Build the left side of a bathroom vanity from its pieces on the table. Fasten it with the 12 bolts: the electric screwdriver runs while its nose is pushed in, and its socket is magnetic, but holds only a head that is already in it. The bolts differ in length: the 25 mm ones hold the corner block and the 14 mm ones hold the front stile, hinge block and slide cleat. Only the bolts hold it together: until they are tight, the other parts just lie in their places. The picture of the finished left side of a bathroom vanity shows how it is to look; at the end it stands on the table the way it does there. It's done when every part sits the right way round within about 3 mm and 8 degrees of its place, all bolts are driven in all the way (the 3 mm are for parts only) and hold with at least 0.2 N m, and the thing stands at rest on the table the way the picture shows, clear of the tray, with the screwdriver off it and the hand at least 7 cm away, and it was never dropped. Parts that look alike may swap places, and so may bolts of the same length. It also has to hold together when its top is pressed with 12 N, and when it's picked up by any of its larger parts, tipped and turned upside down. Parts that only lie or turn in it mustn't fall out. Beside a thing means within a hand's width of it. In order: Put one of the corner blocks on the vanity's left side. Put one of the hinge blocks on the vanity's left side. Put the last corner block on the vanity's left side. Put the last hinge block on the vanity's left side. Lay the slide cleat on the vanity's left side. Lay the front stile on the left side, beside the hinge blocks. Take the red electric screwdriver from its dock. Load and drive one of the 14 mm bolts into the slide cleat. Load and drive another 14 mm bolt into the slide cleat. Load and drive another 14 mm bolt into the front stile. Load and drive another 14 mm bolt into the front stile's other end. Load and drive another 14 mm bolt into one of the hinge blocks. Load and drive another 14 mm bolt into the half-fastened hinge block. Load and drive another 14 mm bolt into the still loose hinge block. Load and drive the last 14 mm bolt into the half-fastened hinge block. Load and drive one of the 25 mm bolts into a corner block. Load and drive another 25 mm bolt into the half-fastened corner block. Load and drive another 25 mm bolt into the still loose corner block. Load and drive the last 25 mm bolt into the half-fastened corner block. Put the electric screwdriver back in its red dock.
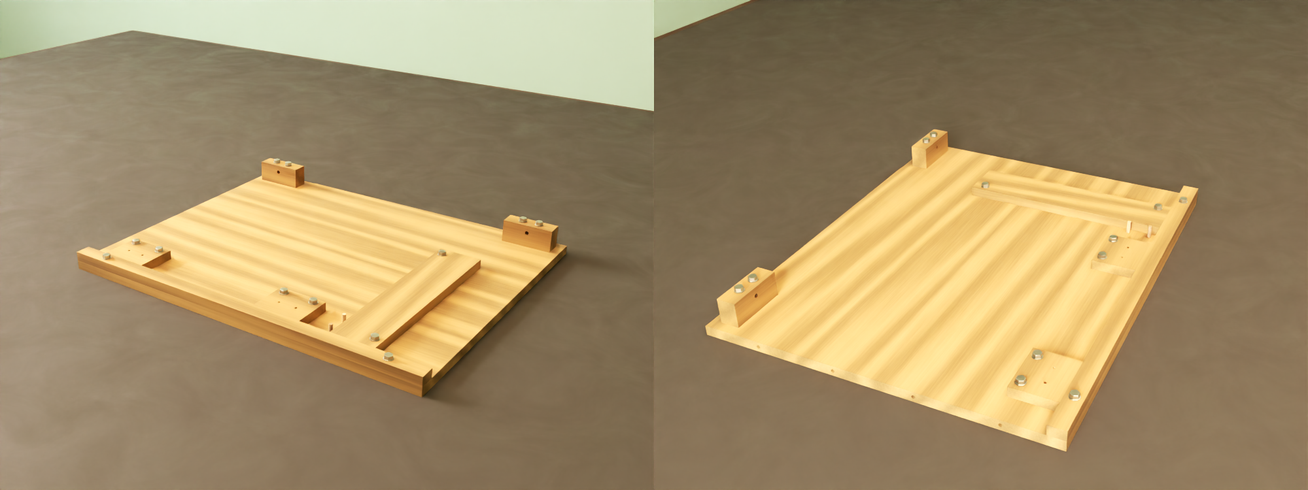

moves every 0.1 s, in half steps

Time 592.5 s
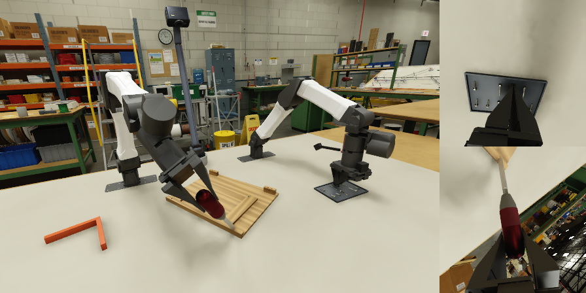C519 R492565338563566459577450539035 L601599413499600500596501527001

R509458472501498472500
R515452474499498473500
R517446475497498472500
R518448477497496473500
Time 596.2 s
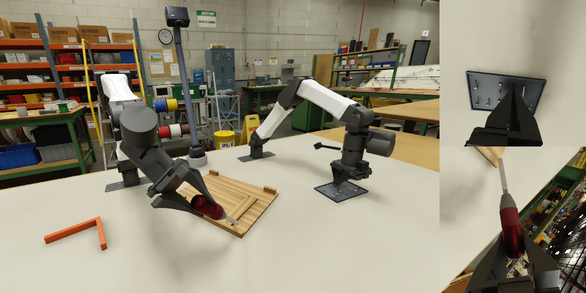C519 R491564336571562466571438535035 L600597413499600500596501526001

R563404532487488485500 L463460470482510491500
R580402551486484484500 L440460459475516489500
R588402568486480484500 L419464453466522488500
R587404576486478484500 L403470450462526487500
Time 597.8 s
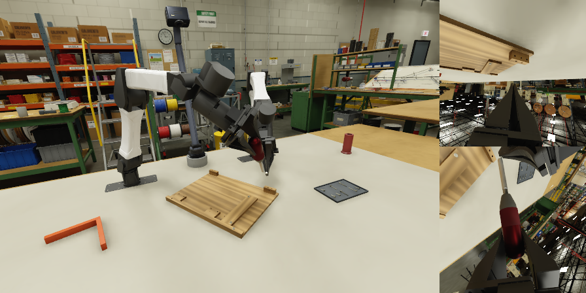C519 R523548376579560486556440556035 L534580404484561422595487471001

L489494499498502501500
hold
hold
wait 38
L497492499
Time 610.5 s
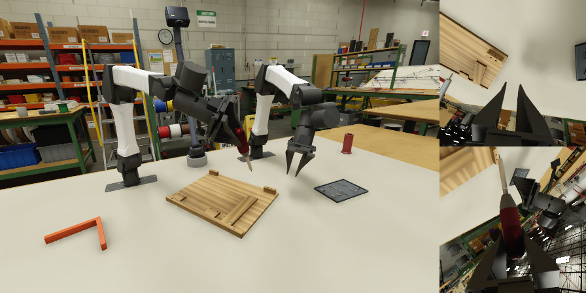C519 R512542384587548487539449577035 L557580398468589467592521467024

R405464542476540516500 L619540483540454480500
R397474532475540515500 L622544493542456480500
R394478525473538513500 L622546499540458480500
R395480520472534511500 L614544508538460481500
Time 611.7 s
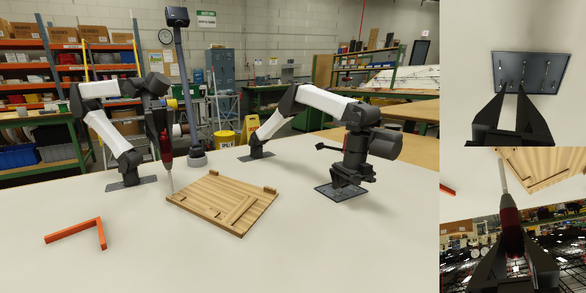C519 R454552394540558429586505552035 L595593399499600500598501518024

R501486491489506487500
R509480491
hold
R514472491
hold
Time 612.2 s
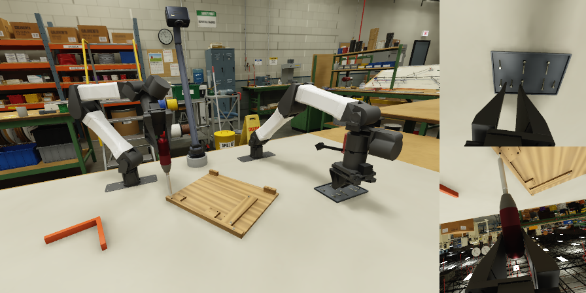C519 R454554395539557428586505551035 L595593400499600500598501518024

hold
hold
hold
hold
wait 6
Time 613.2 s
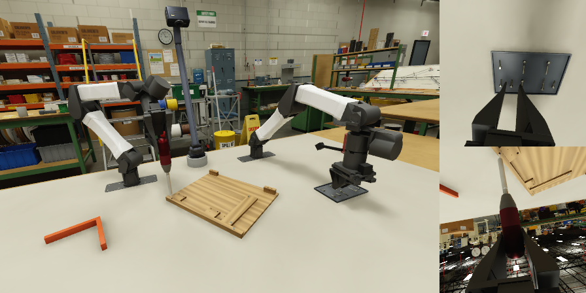C519 R454554395539557428586505551035 L595593399499600500598501518024

hold
hold
hold
hold
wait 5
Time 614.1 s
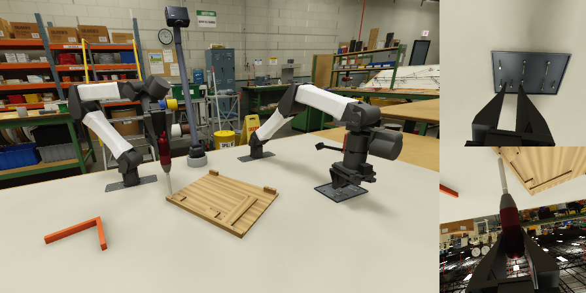C519 R454554395539557428586505551035 L595593399499600500598501518024

hold
hold
hold
hold
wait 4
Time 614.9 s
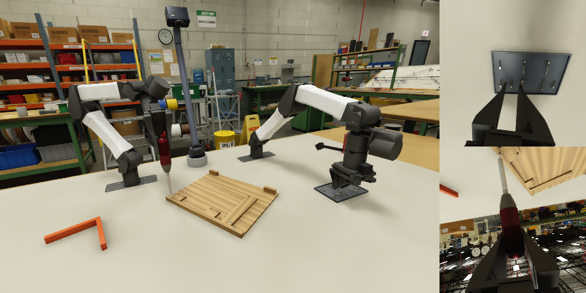C519 R454554395539557428586505551035 L595593399499600500598501518024

hold
hold
hold
hold
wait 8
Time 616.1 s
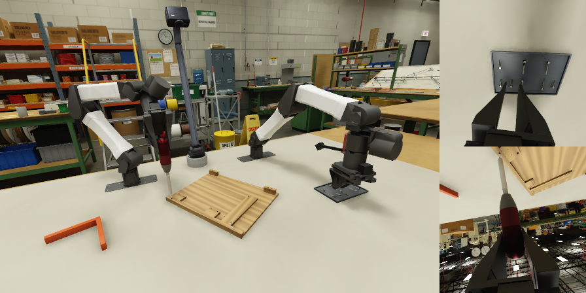C519 R454554395539557428586505551035 L595593399499600500598501518024

hold
hold
hold
hold
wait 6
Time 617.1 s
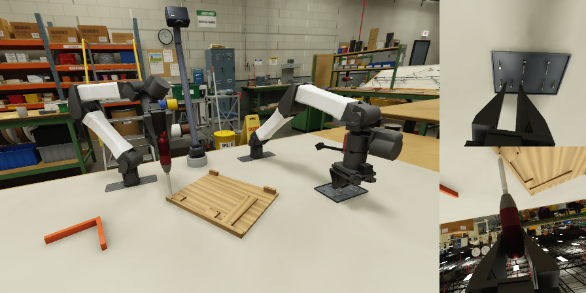C519 R454554395539557428586505551035 L595593399499600500598501518024

hold
hold
hold
hold
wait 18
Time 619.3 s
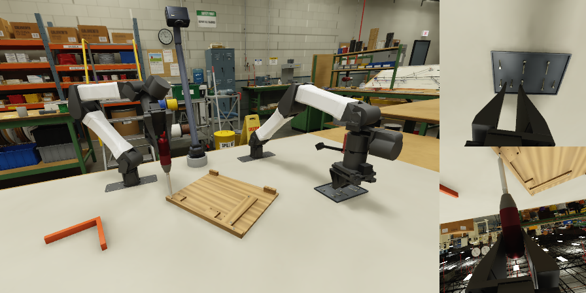C519 R454554395539557428586505551035 L595593399499600500598501518024

hold
hold
hold
hold
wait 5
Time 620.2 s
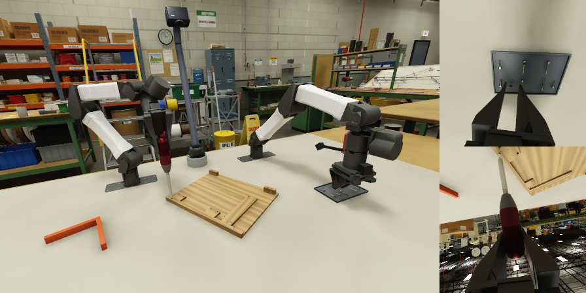C519 R454554395539557428586505551035 L595593399499600500598501518024

hold
hold
hold
hold
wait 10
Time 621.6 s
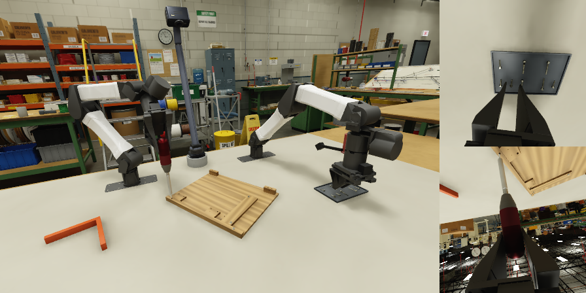C519 R454554395539557428586505551035 L595593399499600500598501518024

hold
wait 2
L501504504502498499486
R513472489 L499514503503490501500
R513476489 L497524503503482501500
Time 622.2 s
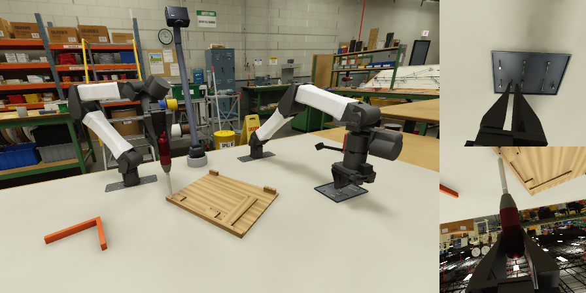C519 R454554395539557428586505551035 L595593399499600500598501519010

R513476489 L497528503503482501500
R513476489 L497526503
hold
R515474489
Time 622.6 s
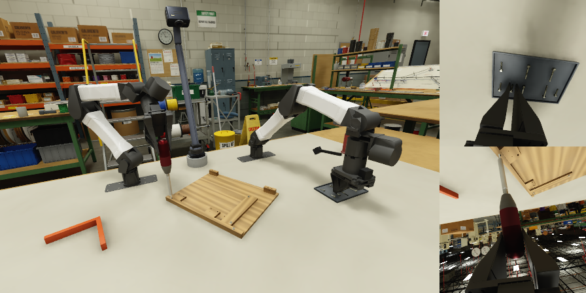C519 R454555395539557428586506551035 L594597400499600501596501527010

R513474487 L501506502501498502500
R510474486
R513476487 L501506502500498500500
hold
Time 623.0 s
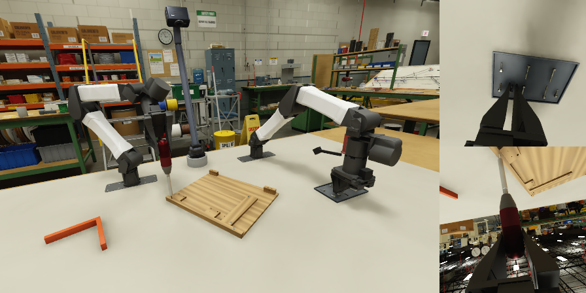C519 R454555394539557428586505551035 L594597400499600501596501528010

R513476487
L500502500
R513474489
hold
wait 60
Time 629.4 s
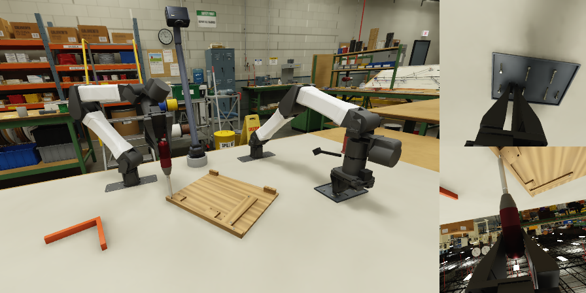C519 R453556394539557428586505551035 L594598400498600501596501528010

R516478491 L501500497
R516482492 L501498496
R514484491 L503502495
R514482491494502489500 L503508495
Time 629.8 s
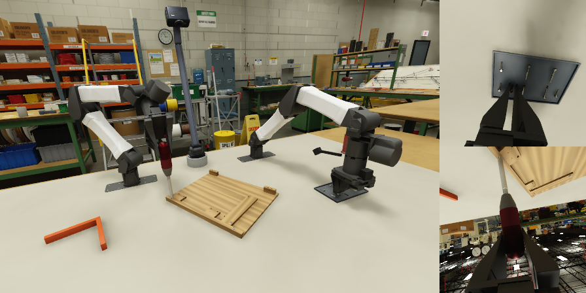C519 R454557394539557428586505551035 L594598399498600501596501528010

R511486494495502491500 L499512498
R511490496496502493500 L500510500
R507496496499502496500 L500510500
R504504499502502499500 L496510501503500501490
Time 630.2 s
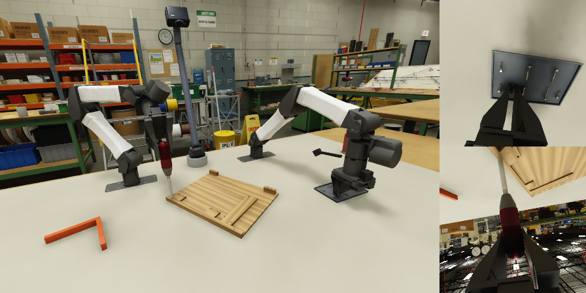C519 R454557394539557428586505551035 L594599399499600500596501528010

R499516504504500505500
R492526507507500508500
R485536511511498513500
R481550519513496519500
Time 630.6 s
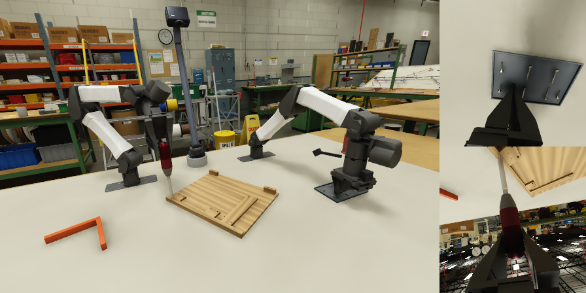C519 R454557394539557428586506551035 L594599399498600501596501528001

R472560524516496524500
R463568527520496527500
R461570530521494531500
R461572530
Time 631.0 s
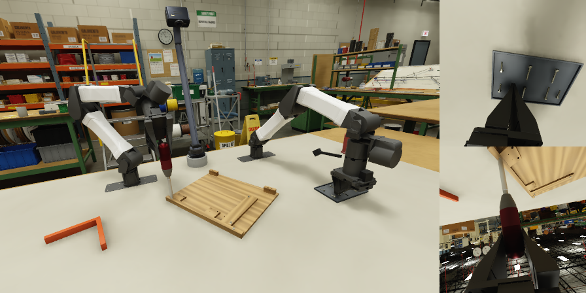C519 R454558394538558428586506550035 L594599399498600501596501528001

R460570532
hold
R460570530
R460572530
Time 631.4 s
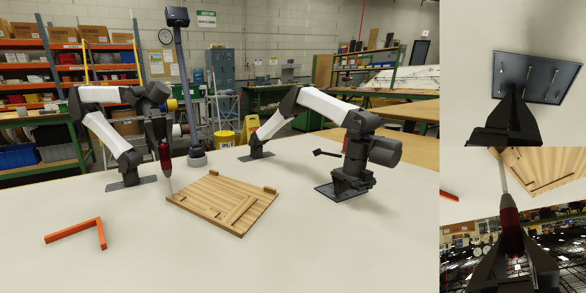C519 R453559394538558428586506550035 L594599399498600501596501528001

hold
hold
R460570530
R460570530522492533500
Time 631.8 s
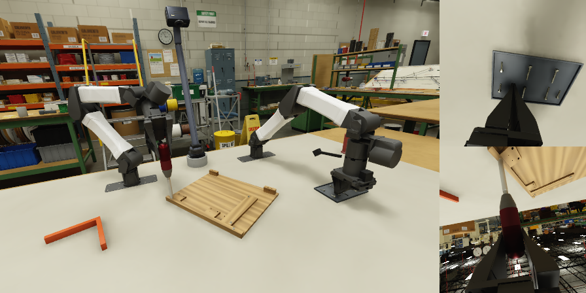C519 R453559394538558428586506550035 L594599399498600501596501528001

R458572533
R458572533
hold
hold
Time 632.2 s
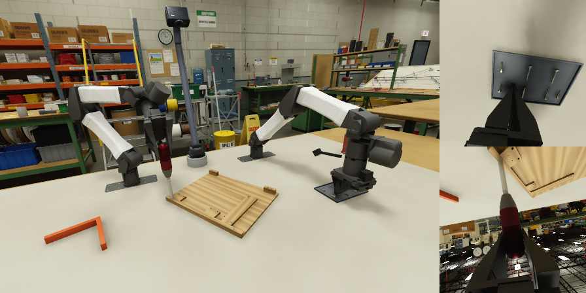C519 R453559394538558428586506550035 L594599399498600501596501528001

R458574533
hold
R456574534522492535500
hold
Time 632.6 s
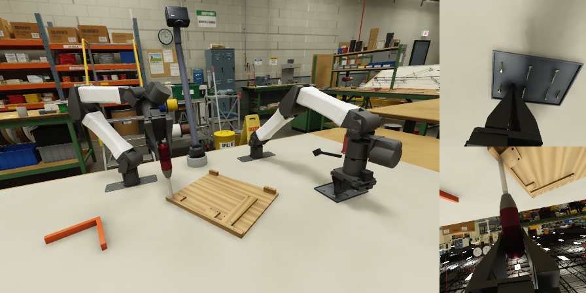C519 R453559394538558428586506551035 L594599399498600501596501528001

R454576534
hold
hold
R453578535
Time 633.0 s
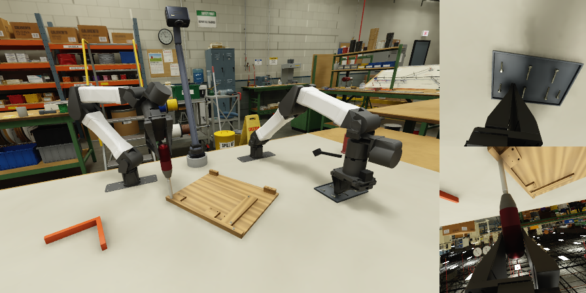C519 R454559394538558428586506551035 L594599399498600501596501528001

R453578535523492537500
R453578535
R453578537
R451580535
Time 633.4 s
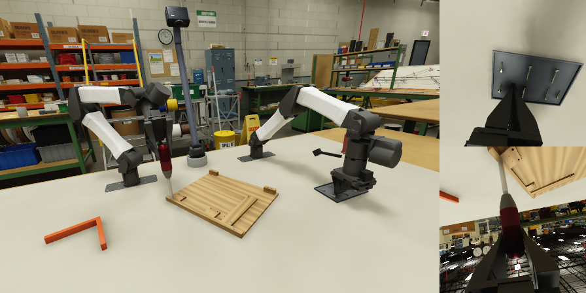C519 R454560395538558428586506551035 L594599399498600501596501528001

R451580535523492539500
R449582538
R449582538
R448584539525492538500
